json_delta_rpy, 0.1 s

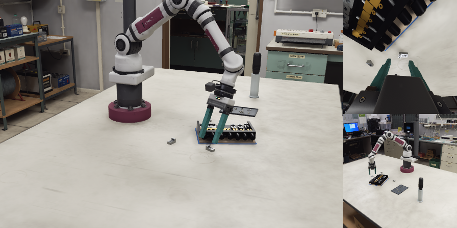R 379 -202 44, -20 -35 -92, 86 -51 0, 50. Camera 661 -1350 532, -32 89 -33, 94 34 1

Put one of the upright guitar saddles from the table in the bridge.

{"arm": {"position": {"x": -0.5, "y": 0.3, "z": -1.0}}}
